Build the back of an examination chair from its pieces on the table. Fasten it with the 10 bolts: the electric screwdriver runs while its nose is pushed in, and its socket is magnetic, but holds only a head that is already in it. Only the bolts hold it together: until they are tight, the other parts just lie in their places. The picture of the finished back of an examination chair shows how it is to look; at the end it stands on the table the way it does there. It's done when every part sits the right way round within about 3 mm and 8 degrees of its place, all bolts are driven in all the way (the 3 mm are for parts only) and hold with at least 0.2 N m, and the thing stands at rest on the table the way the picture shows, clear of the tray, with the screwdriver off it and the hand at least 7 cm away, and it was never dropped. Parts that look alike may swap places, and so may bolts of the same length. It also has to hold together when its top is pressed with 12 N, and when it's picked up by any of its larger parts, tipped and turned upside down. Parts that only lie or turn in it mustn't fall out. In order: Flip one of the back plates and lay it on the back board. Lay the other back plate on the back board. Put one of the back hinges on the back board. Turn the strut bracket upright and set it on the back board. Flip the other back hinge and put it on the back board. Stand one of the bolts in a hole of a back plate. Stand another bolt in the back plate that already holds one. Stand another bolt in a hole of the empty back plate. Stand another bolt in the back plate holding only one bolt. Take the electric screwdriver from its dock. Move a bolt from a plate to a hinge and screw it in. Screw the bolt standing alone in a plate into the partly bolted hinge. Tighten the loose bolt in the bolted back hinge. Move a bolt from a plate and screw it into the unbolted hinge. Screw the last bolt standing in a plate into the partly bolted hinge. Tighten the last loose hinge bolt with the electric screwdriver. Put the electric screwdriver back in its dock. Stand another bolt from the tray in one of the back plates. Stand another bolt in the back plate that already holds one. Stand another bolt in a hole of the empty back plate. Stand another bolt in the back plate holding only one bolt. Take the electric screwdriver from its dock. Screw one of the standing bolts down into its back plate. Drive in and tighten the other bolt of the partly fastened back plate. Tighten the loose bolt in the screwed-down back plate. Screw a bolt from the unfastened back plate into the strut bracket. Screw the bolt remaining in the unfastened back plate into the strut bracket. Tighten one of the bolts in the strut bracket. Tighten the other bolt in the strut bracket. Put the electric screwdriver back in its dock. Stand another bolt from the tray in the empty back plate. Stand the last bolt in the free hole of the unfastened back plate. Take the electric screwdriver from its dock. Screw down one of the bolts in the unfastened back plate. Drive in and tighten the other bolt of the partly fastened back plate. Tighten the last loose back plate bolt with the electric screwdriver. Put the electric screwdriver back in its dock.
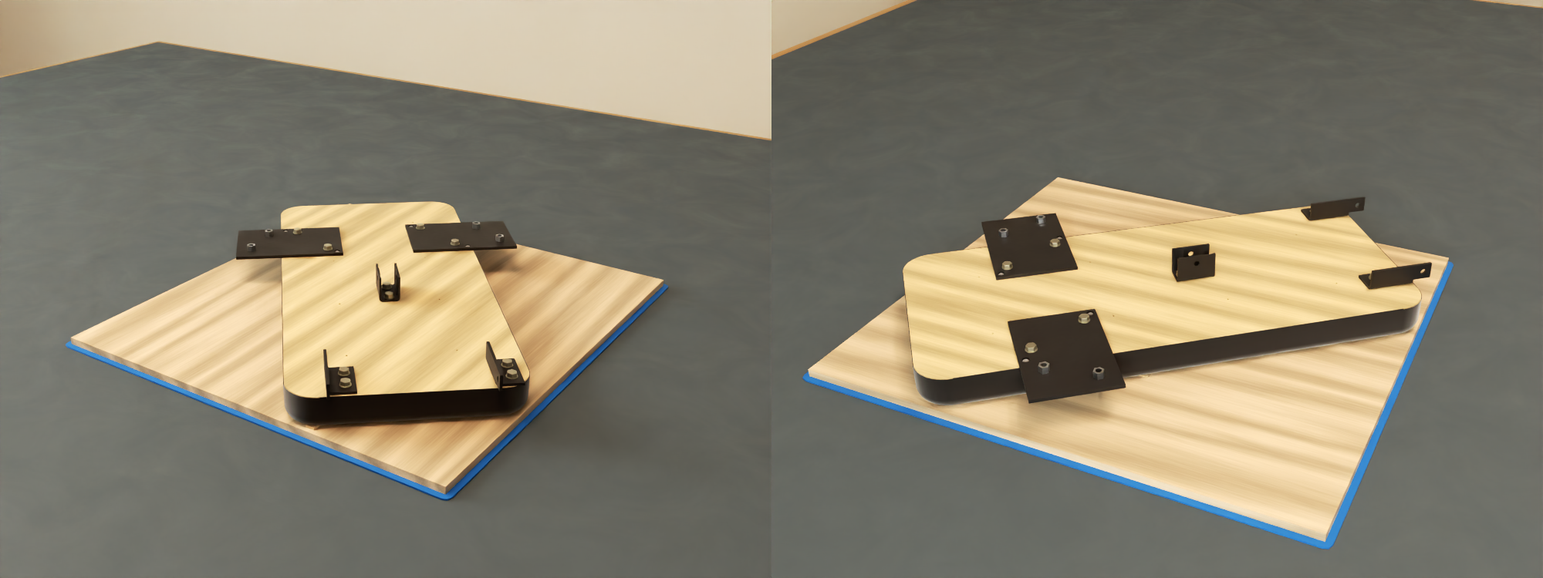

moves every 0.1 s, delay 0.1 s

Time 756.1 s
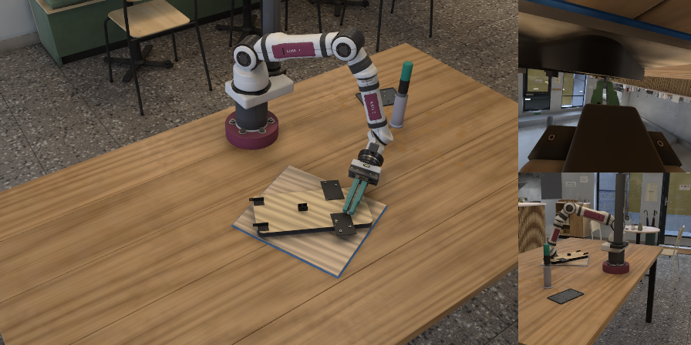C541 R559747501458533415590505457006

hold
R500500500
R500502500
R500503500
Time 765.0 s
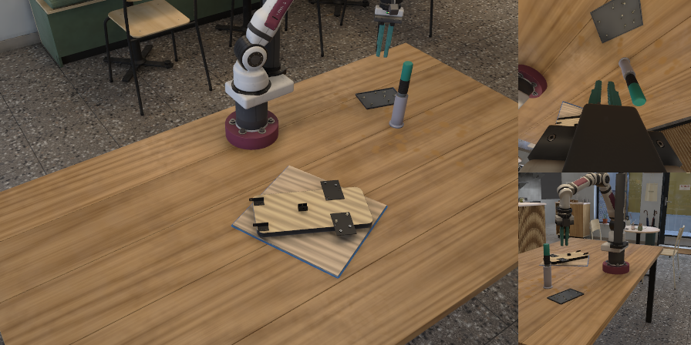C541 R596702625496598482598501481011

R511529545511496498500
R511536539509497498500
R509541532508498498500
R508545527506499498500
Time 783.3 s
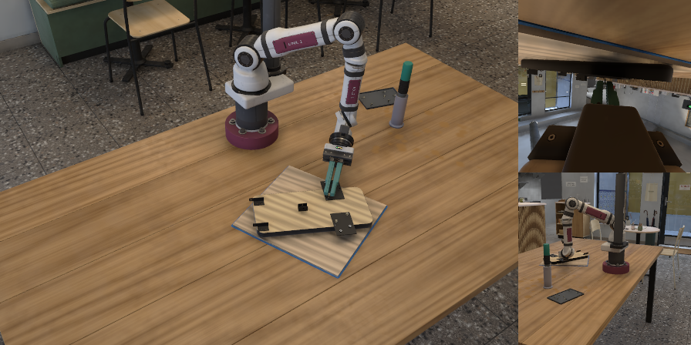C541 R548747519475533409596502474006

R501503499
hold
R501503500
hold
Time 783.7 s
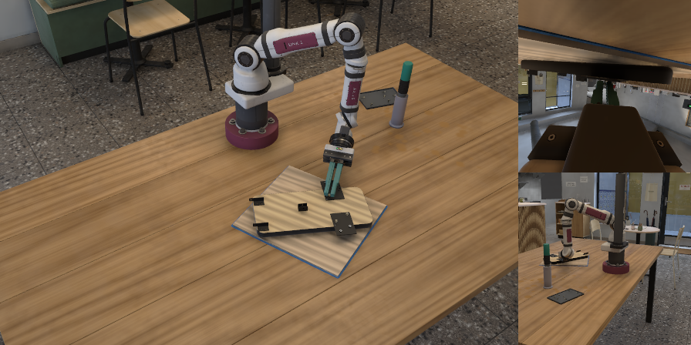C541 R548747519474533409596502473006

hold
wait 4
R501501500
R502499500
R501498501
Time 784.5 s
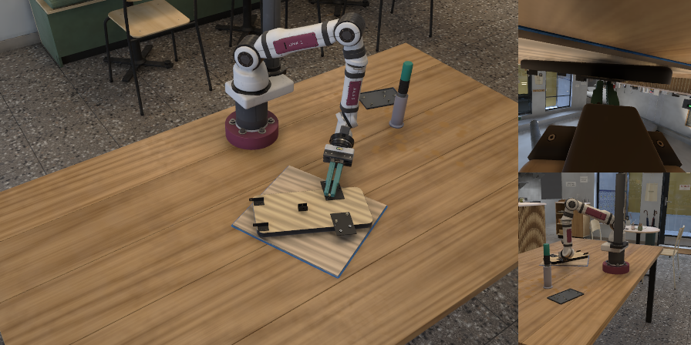C541 R549747519475533409596502474006

R499499501
R499501500
R499502500
R499503500
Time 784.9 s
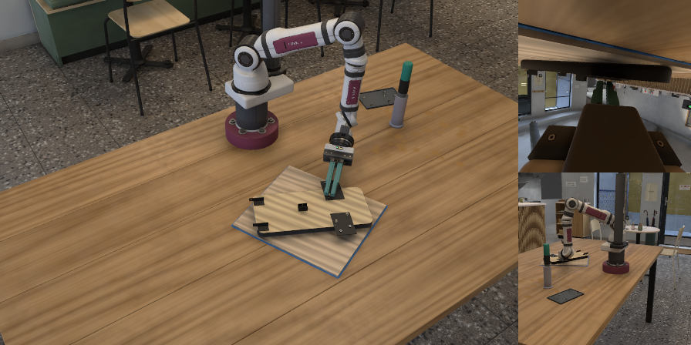C541 R549747519475533409596502474006

R499503500
hold
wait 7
R500500500
R500499500
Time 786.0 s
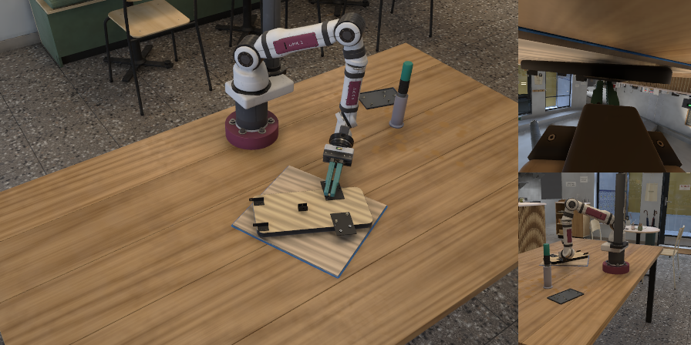C541 R549747519475532409597501474006

R499499500
R498500499
R499501499
R500503500
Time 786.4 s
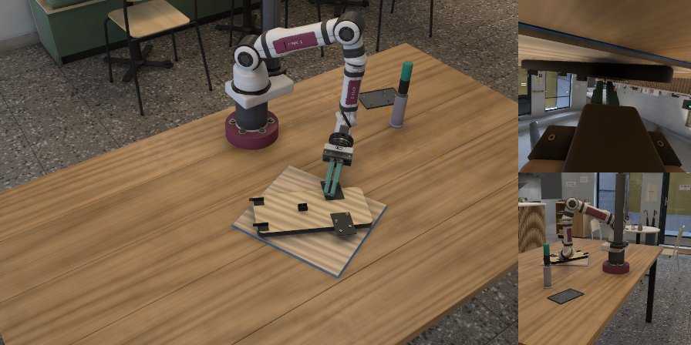C541 R548747519475533409596502474006

R500503500
R500504500
hold
hold
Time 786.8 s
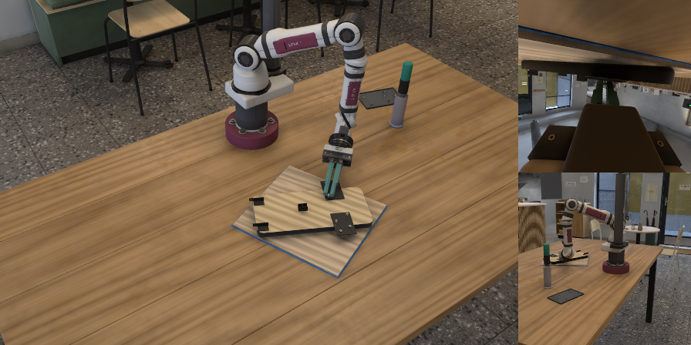C541 R548747519475532409596501474006

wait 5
R500502500
R501500500
R501499501
hold
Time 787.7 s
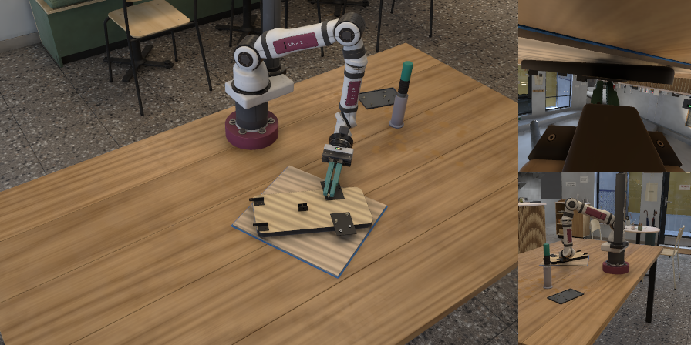C541 R548747519475533409596502474006

R500501501
R500502500
R500503500
R500504500
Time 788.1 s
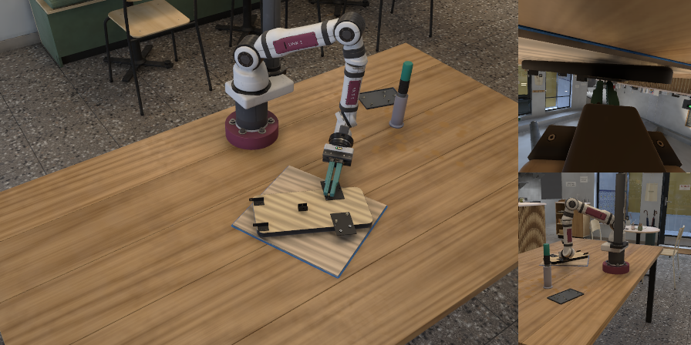C541 R548747519475533409596501474006

hold
hold
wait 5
R500503500
R500500500
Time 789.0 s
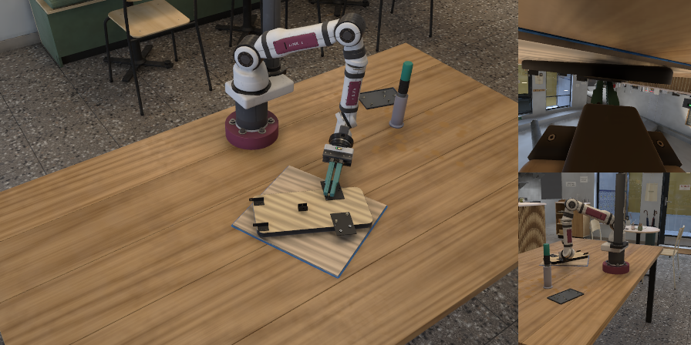C541 R548747519475532409596501474006

R500499500
hold
hold
R499501500
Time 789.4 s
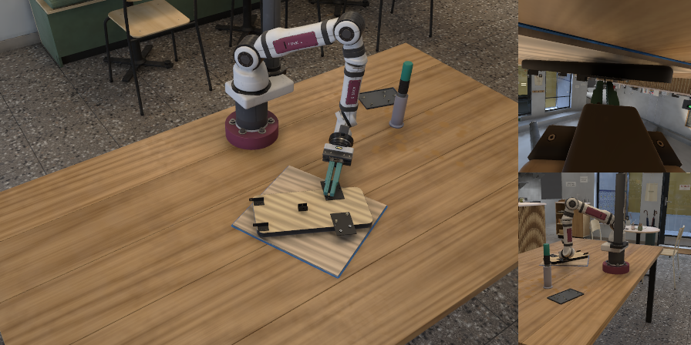C541 R548747519475533409596502474006

R499502500
R500503500
hold
R500501500
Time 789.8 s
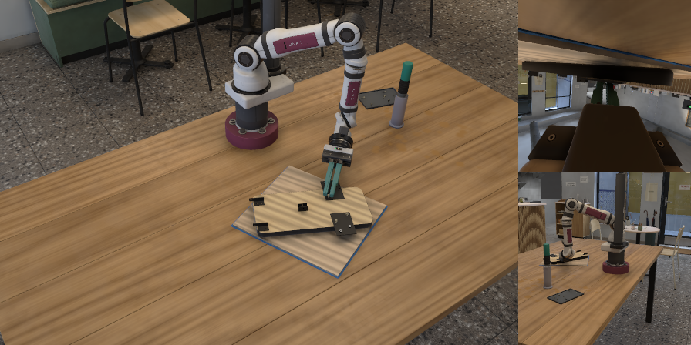C541 R548748519475533409596502474006

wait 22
R500500500500500500514
R500500500500500500504
hold
hold
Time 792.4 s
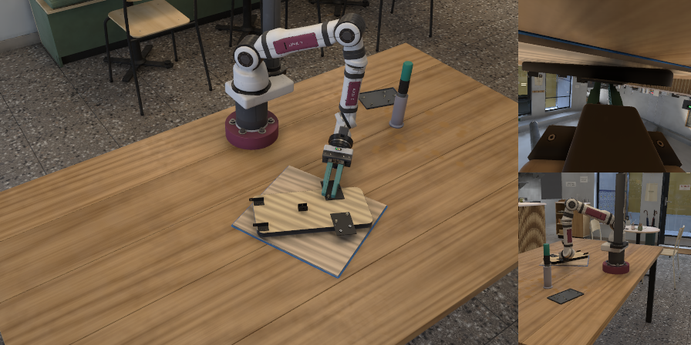C541 R548748519475533409596502474014

hold
hold
hold
hold
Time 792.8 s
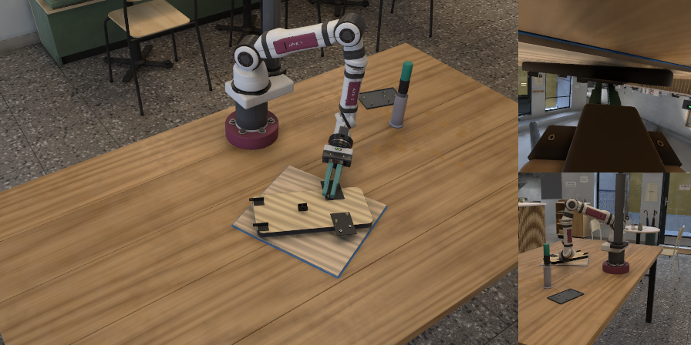C541 R548748519475533409596502474010

hold
R501496502
R502490503500500500504
R503481503
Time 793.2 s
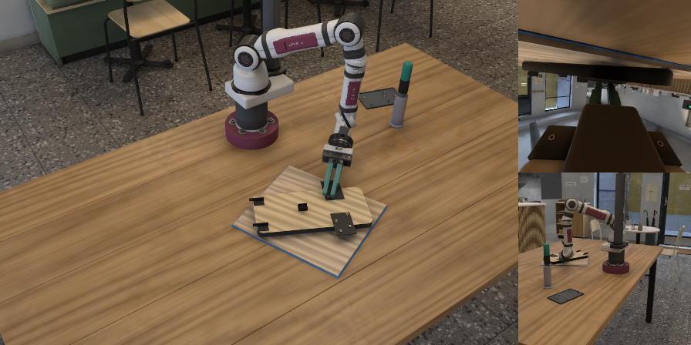C541 R548747519475533409596502474010

R505471502499501499497
R506460502497502498500
R506451503497502497500
R504448507497503495500
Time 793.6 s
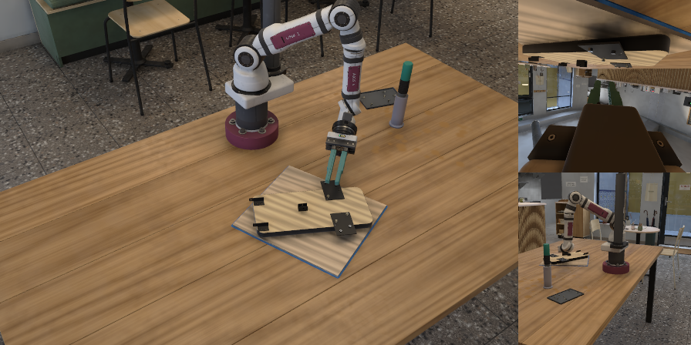C541 R550735520474533409596499473012

R501448510496504493500
R498449514496505491500
R497452516497507488500
R498462516497508486500
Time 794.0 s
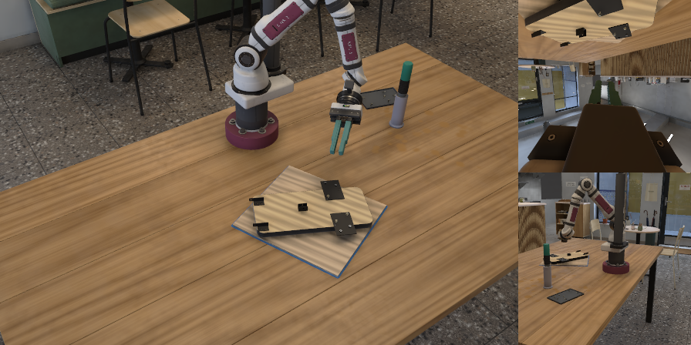C541 R551712525474532409594488468011

R499473516497508485500
R501481515497509484500
R503486513497509483500
R505491513497509483500
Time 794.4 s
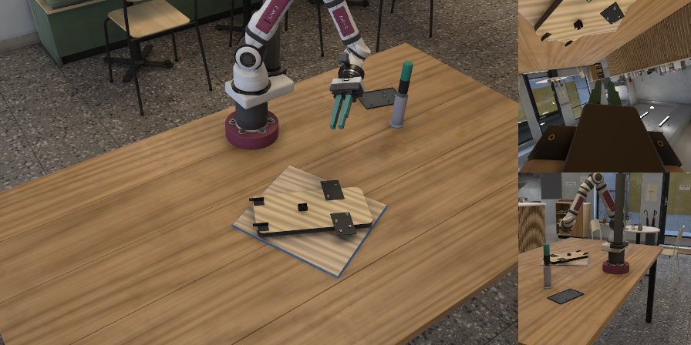C541 R550699532471536411585466459011

R507495514497509484500
R508498513498509484500
R509499512498509484500
R510500512498509484500
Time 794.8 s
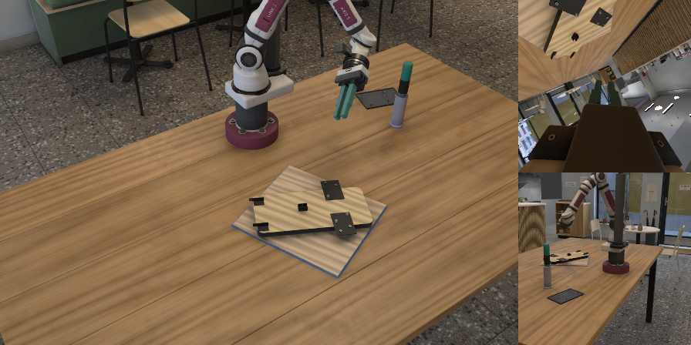C541 R552696537469539413570447451011

R510501512498509484500
R510501513498509484500
R512501514498509484500
R513500515498509485500
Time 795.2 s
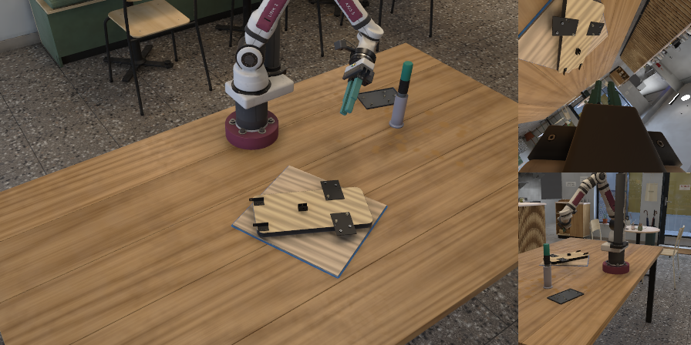C541 R557696544468545417544429445011

R513500515499510485500
R513500516499510484500
R512501516499510484500
R511502517500509484500
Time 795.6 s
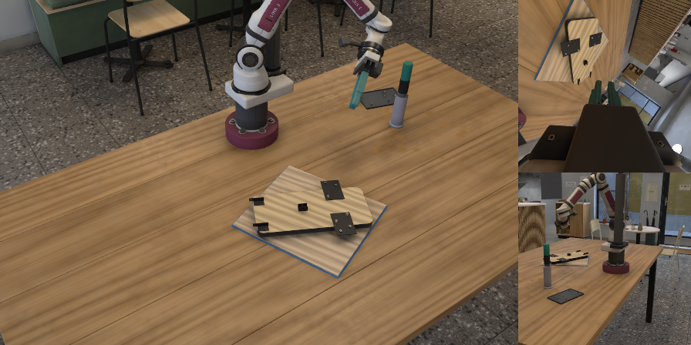C541 R562696551467550420517420442011

R511502517500510485500
R511501518500510485500
R511500519501510485500
R511500520501511485500
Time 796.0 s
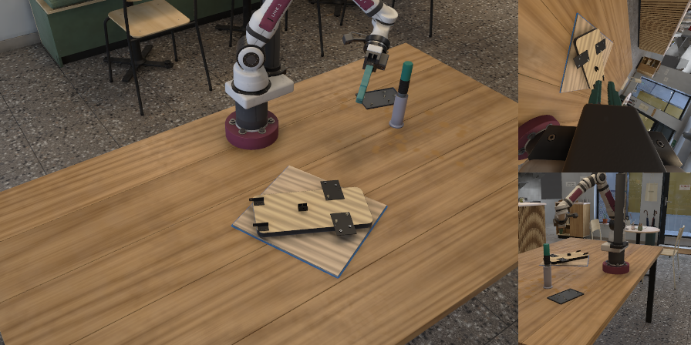C541 R567697559468557425489419443011

R512502521501511485500
R512503521501511485500
R511502522502511485500
R511502523502512486500
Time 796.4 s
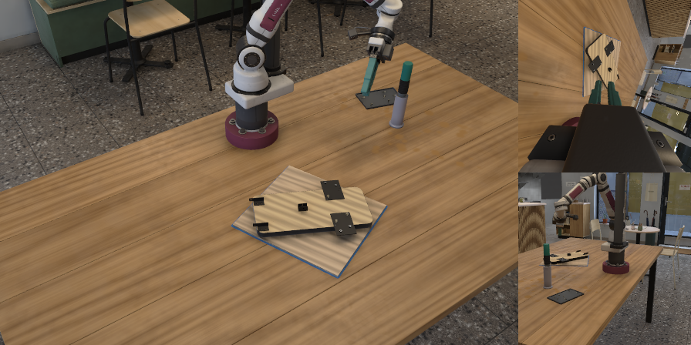C541 R571698567469564430465424446011

R512503524502512486500
R513503525503512486500
R514502526503512486500
R514501526503512487500
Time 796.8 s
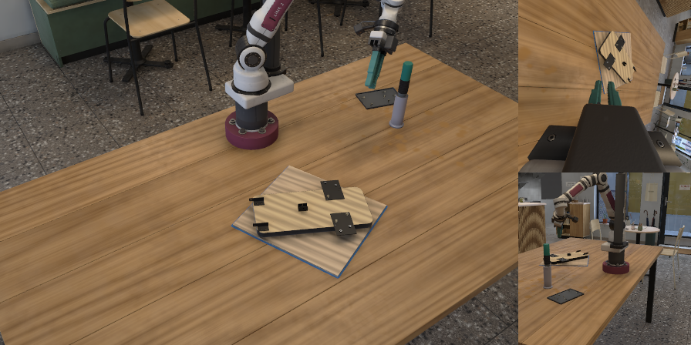C541 R576699577472572437440435453011

R514502527504512487500
R514503528505513487500
R513502529505514488500
R512502530505514488500
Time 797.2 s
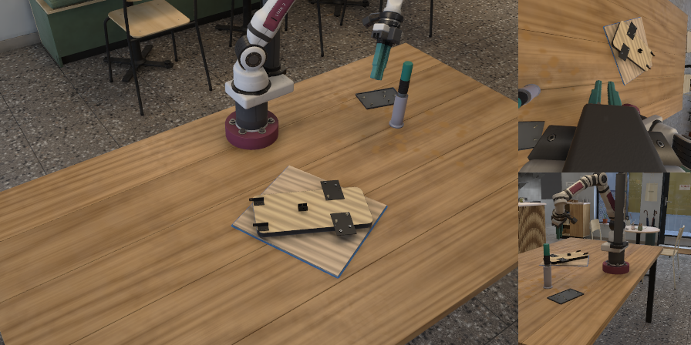C541 R582700590476580445421451463011

R511502530505513488500
R511502531506513489500
R511501532506514489500
R512502534507514489500
